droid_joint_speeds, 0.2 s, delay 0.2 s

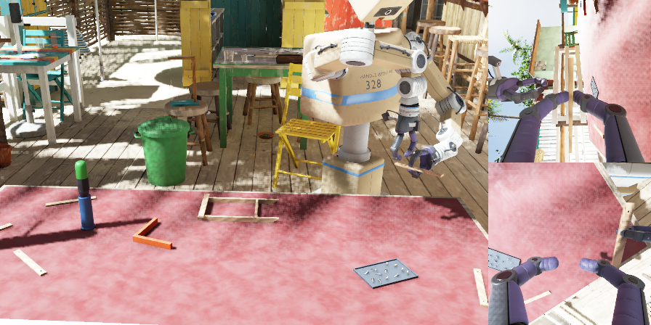R joints 117 32 -114 118 -71 15 84, 348 -236 223, 0 0 -100, 0 100 0, 27, tips 0 -23 130, 0 21 130. L joints 40 17 -83 80 -8 27 37, 319 -122 156, 0 -100 0, 0 0 -100, 0, tips 0 10 143, 0 -6 144. Torso joints 526. Base. Camera 1136 -1656 828, -68 63 -37, 68 73 0

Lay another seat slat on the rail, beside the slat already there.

[0.00, 0.01, 0.00, 0.02, 0.00, 0.00, 0.01, 0.79, 0.000, 0.000, 0.000, 0.000, 0.000, 0.000, 0.00, 0.00, 0.00, 0.01, 0.00, -0.01, 0.00, 1.00, 0.000, 0.000, 0.000, 0.000, 0.000, 0.000, 0.000, -0.021, -0.062, -0.15]
